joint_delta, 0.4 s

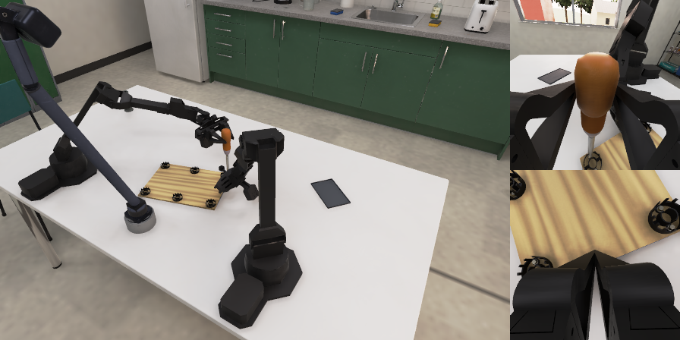R joints 44 8 131 55 29 91, 270 -150 782, -2 54 -84, 100 -4 -5, 0. L joints 49 41 65 91 52 77, 362 -128 952, -22 -96 -17, -98 22 1, 37. Camera -491 -757 1633, 68 40 -62, 52 -86 0

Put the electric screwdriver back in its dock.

L500499499499500500495
